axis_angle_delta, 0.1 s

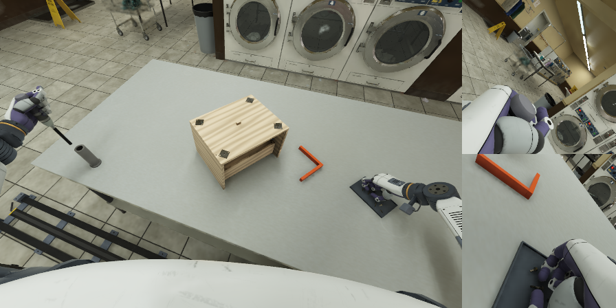R 488 -525 0, 6 3 -100, 86 51 7, 4, tips 18 33 106, 18 61 107, 6 43 74, -10 40 66, -21 39 59. L 578 617 338, 80 -60 0, -60 -80 0, 0, tips 35 -65 102, 20 -38 67, 6 -37 67, -9 -32 63, -21 -31 61. Base. Camera 123 7 712, 58 5 -81, 9 -100 0

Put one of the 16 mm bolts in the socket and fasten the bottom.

right position: 0.0 0.0 -0.3; gripper: 0.2; thumb: 0.0 0.2 0.0; index: 0.0 -0.2 0.0; middle: 0.0 0.0 0.0; ring: 0.0 0.0 0.0; little: 0.0 0.1 0.0
left position: 0.0 0.0 0.1; rotation: 0.65 0.76 -0.01 0.3; thumb: -0.1 -0.7 -0.5; index: 0.2 -0.8 -1.1; middle: 0.0 -0.8 -1.1; ring: -0.1 -1.1 -1.0; little: 0.0 -0.8 -1.6
base: 0.0 0.0 0.0
